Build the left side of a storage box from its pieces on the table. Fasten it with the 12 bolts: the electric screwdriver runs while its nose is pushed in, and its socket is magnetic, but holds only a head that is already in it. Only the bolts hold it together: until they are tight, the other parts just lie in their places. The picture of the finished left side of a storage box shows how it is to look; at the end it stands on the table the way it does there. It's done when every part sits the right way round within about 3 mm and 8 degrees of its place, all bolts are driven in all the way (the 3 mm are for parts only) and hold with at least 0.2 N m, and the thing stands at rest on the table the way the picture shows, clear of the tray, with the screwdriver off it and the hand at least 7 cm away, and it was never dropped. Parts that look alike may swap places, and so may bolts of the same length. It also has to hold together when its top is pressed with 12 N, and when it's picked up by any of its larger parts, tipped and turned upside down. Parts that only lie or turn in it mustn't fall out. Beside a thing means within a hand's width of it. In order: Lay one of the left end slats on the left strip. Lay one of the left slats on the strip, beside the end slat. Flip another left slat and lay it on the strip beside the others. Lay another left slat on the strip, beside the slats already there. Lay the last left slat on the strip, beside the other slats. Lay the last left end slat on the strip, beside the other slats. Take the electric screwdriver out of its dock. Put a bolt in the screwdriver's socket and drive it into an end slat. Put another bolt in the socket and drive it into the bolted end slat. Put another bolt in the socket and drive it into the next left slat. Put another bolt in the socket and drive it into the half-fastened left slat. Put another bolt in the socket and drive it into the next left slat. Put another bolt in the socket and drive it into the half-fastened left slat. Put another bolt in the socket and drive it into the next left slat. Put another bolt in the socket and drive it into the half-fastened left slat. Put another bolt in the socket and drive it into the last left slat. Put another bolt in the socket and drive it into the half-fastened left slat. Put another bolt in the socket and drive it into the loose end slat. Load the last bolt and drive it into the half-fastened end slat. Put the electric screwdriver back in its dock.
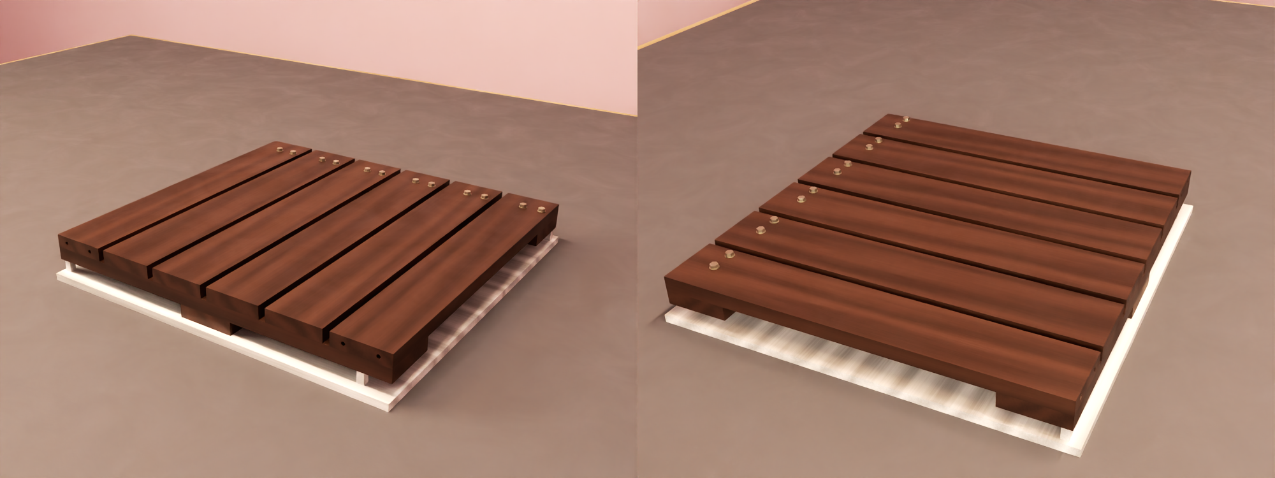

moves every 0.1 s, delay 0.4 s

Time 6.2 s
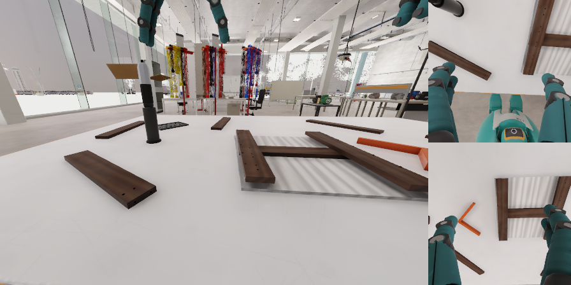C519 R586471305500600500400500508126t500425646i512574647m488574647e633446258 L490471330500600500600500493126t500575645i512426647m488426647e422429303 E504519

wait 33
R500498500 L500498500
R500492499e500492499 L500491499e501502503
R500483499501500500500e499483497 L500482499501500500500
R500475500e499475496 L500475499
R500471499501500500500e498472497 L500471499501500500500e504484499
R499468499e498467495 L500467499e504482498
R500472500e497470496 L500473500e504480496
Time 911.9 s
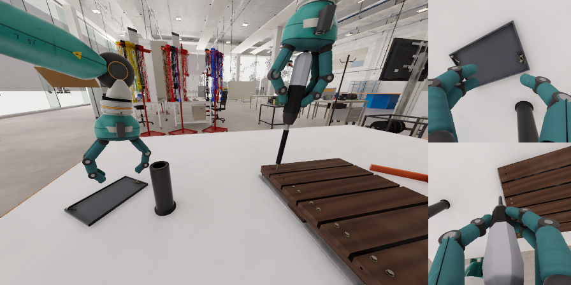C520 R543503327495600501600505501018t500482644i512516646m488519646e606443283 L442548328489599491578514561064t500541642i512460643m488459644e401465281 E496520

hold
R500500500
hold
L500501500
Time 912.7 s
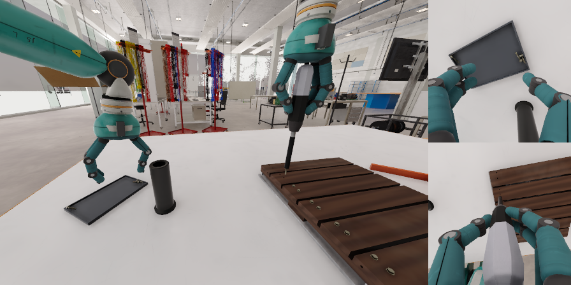C520 R545508333501600502600499507018t500482644i512516646m488519646e605443288 L442548333489599492578514561070t500544644i512457645m488457646e400465286 E496520

hold
hold
hold
hold
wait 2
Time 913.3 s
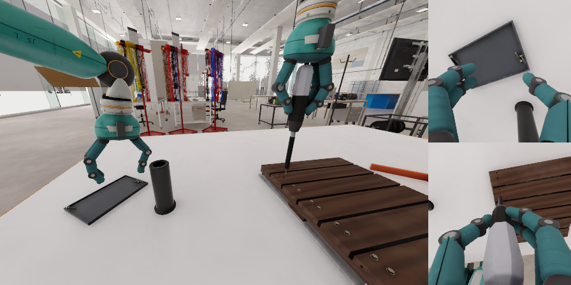C520 R545508333501600502600499507018t500482644i512516646m488519646e605443288 L442548333489599492578514561070t500544644i512457645m488457646e400465286 E496520

hold
Rt500526488
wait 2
Rt500526487
Ri500477489
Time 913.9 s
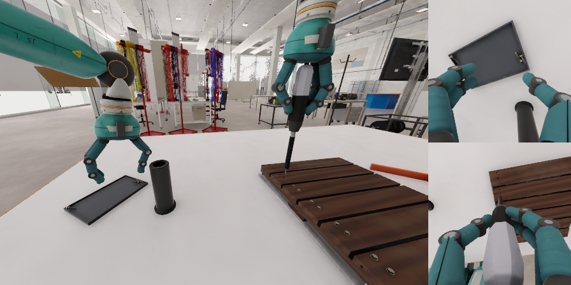C520 R545508333501600502600499507018t500482644i512516646m488519646e605443288 L442548333489599492578514561070t500544644i512457645m488457646e400465286 E496520

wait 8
R500500501
R500501502
R500502502
R500503502
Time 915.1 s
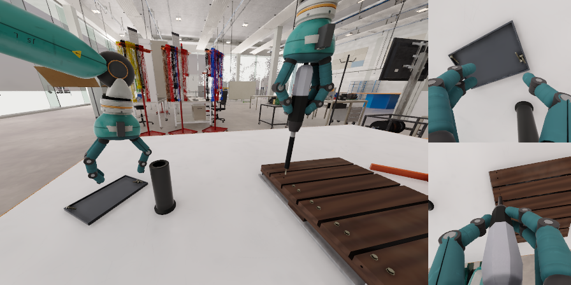C520 R545508333501600502600499507018t500482645i512516646m488519646e605443288 L442548333489599492578514561070t500544644i512457645m488457646e400465286 E496520

R500504501
R500504501
R500503500
R500502499
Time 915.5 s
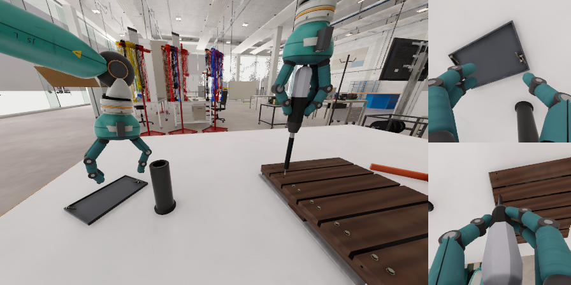C520 R545509334501600502600499507018t500482645i512516646m488519646e605444288 L442548333489599492578514561070t500544644i512457645m488457646e400465286 E496520

R500502499
R500502500
R500501500
R500500499
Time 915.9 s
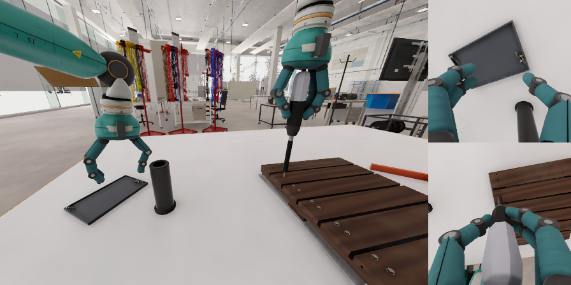C520 R545511334501600502600499507018t500482645i512516646m488519646e605445289 L442548333489599492578514561070t500544644i512457645m488457646e400465286 E496520

hold
hold
hold
hold
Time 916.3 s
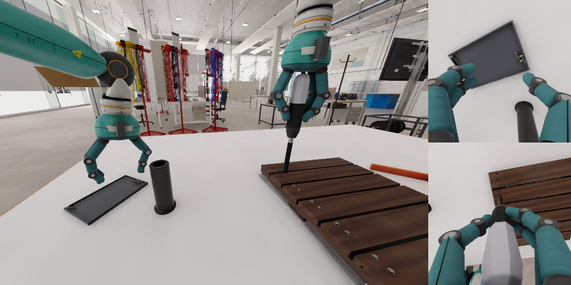C520 R545512334501600502600499508018t500482645i512516646m488519646e605445289 L442548333489599492578514561070t500544644i512457645m488457646e400465286 E496520

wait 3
Rt500525488i500478490m500478491
R500500500t500524489i500479491m500479492
R500502501t500523490i500480491m500480492
R500504501t500522490i500481491m500481492
R500506500t500518492i500484493m500484494
R500505500t500508498i500493498m500493498
R500503500t500499500i500501500m500501500
R500503500t500498500i500502500m500502500
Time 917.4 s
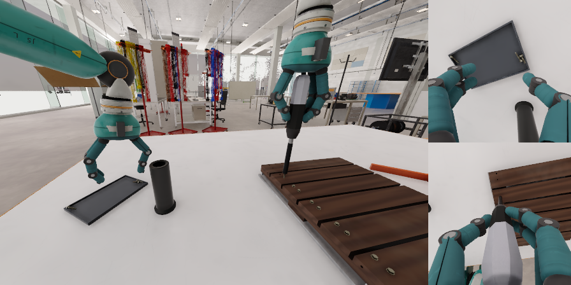C520 R545512334501600502600499507019t500482645i512516646m488519646e605446289 L442548333489599492578514561070t500544644i512457645m488457646e400465286 E496520

hold
Rt500502499i500499500m500499500
Rt500514495i500491497m500490497
Rt500525489i500482493m500481493
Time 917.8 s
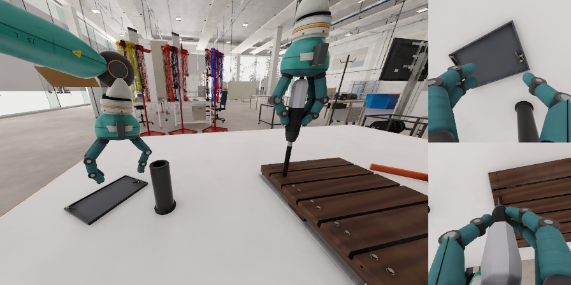C520 R545514334501600502600499507021t500481645i512517646m488520646e605446289 L442548333489599492578514561070t500544644i512457645m488457646e400465286 E496520

Rt500529485i500477491m500477491
Ri500478491
R501503500t500527486i500479491
hold
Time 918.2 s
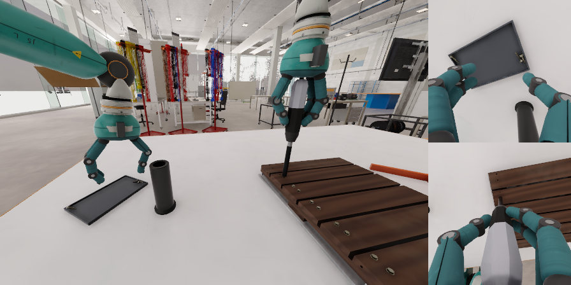C520 R545514334501600502600499507020t500481645i512517646m488520646e605447289 L442548332489599492578514561070t500544644i512457645m488457646e400465286 E496520

R501504500t500526487i500480492m500479492
R501505499
R501506499
R501506500
R501506500t500525487
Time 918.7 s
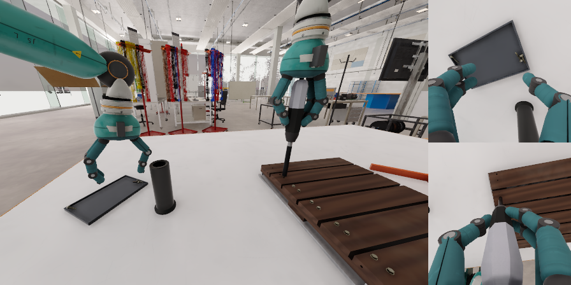C520 R545515334501600502600499507019t500482644i512516645m488520645e605447289 L442548333489599492578514561070t500544644i512457645m488457646e400465286 E496520

hold
R501506499
hold
R501506499
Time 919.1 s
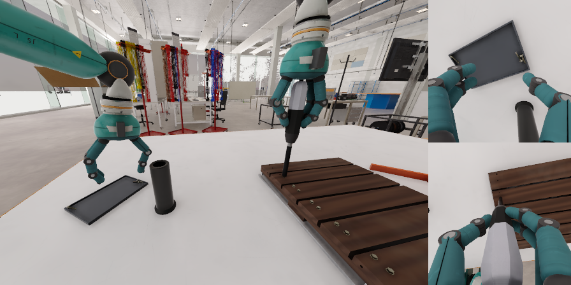C520 R545515334500600502600499507019t500482644i512516645m488520645e605447289 L442548333489599492578514561070t500544644i512457645m488457646e400465286 E496520

hold
R501506500
hold
R501507500
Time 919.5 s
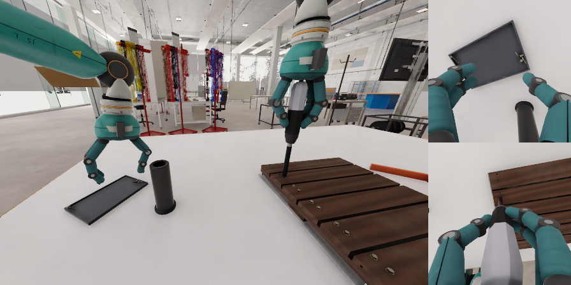C520 R545516334501600502600499508019t500482644i512516645m488520645e605447290 L442548333489599492578514561070t500544644i512457645m488457646e400465286 E496520

hold
R501507499
hold
hold
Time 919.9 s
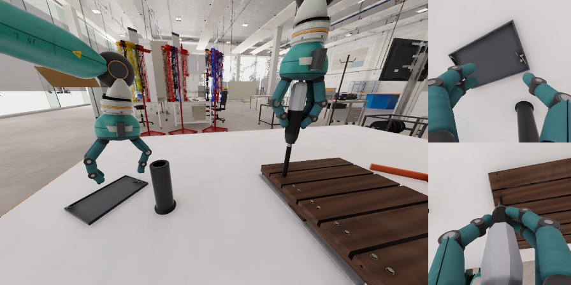C520 R545516334501600502600499508019t500482644i512516645m488520645e605447290 L442548333489599492578514561070t500544644i512457645m488457646e400465286 E496520

R501507500
hold
hold
R501508499
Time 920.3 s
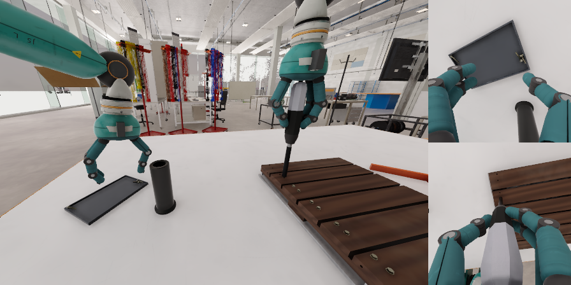C520 R545516334501600502600499508019t500482644i512516645m488520645e605447290 L442548333489599492578514561070t500544644i512457645m488457646e400465286 E496520

hold
hold
R502508500
hold
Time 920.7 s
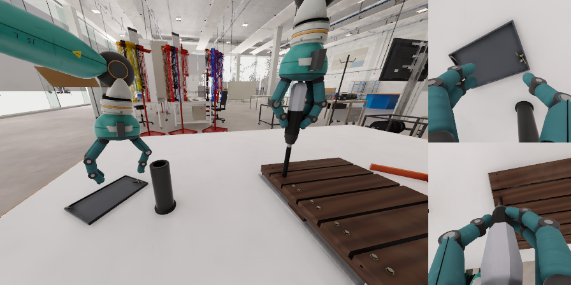C520 R545516334501600502600499507019t500482644i512516645m488520645e605447290 L442548333489599492578514561070t500544644i512457645m488457646e400465286 E496520

R501508500
R501509500
hold
hold
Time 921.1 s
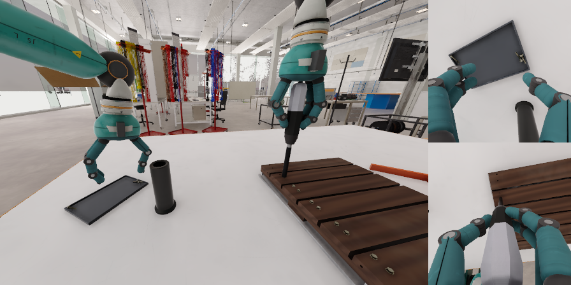C520 R545516334501600502600499508019t500482644i512516645m488520645e605447290 L442548333489599492578514561070t500544644i512457645m488457646e400465286 E496520

hold
R501509499
hold
hold
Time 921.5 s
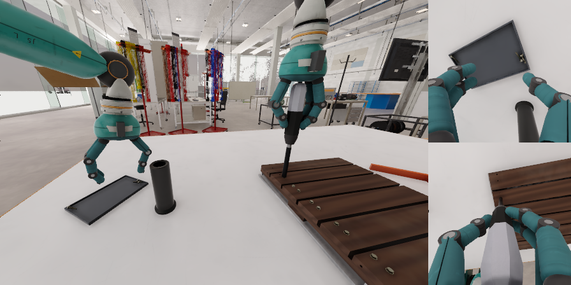C520 R545516335501600502600499507019t500482644i512516645m488520645e605448290 L442548333489599492578514561070t500544644i512457645m488457646e400465286 E496520

R502509499
R501510499t500525488
hold
hold
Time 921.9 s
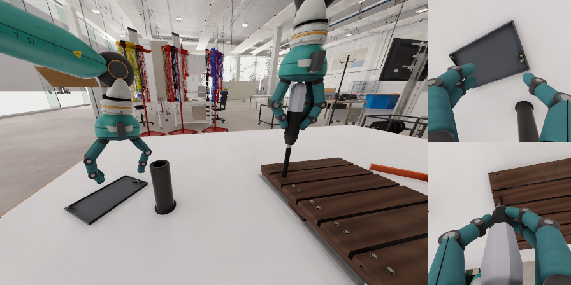C520 R545516335501600502600499507019t500482644i512516645m488520645e604448290 L442548333489599492578514561070t500544644i512457645m488457646e400465286 E496520

R502510500
hold
hold
R501511499
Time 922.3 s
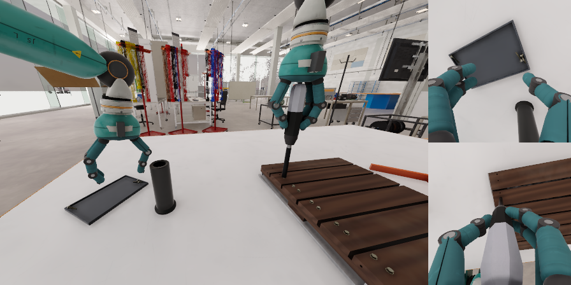C520 R545517334501600503600499507019t500482644i512516645m488520645e605448290 L442548333489599492578514561070t500544644i512457645m488457646e400465286 E496520

hold
Rt500526487
hold
hold
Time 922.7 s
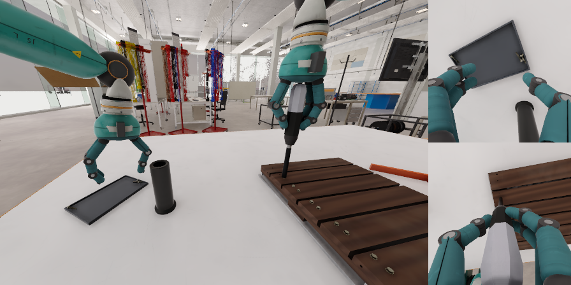C520 R545517335501600502600499508019t500482644i512516645m488520645e605448290 L442548333489599492578514561070t500544644i512457645m488457646e400465286 E496520

R501511500
hold
hold
hold
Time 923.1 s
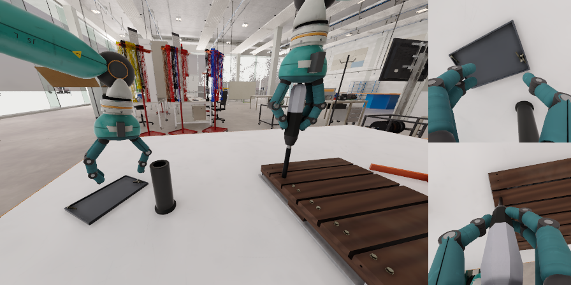C520 R545517335501600503600499507019t500482644i512516645m488520645e605448290 L442548333489599492578514561070t500544644i512457645m488457646e400465286 E496520

R501511499
R501512499
hold
hold
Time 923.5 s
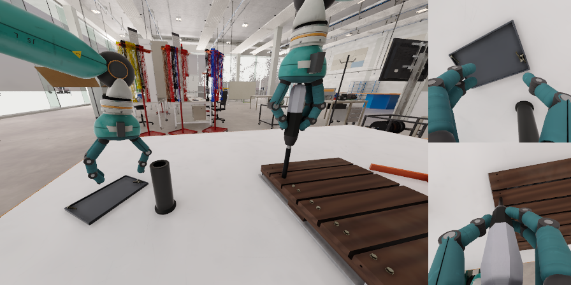C520 R545517335501600502600499507019t500482644i512516645m488520645e604448290 L442548333489599492578514561070t500544644i512457645m488457646e400465286 E496520

hold
R502511500
hold
hold
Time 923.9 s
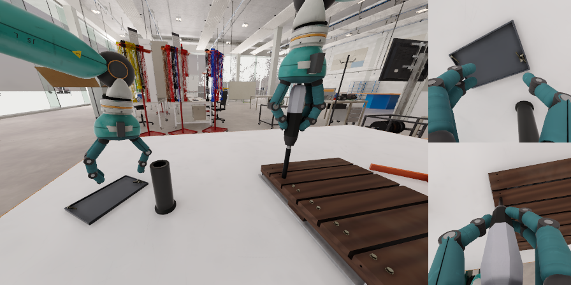C520 R545517335501600502600499507018t500482644i512516645m488520645e604448290 L442548333489599492578514561070t500544644i512457645m488457646e401465286 E496520

hold
hold
hold
R501511499
